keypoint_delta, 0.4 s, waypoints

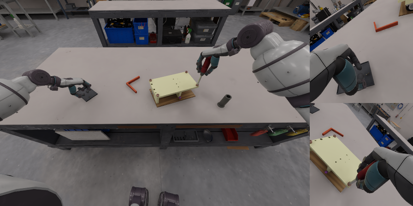R 291 385 518, 2 100 0, -59 1 81, 21, tips 20 36 153, 34 77 155, 9 77 154. L -496 563 490, 10 99 -4, -47 2 -88, 3, tips 24 -41 134, 26 -75 136, 8 -54 93. Base. Head 8 54. Camera 599, 0 81 59, 100 0 0

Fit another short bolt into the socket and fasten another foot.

R499505500490500513509500488t505527491i498486495m500492497 L500500501497500495501500503t500500500i500499500m500500500 B500500500 E499500
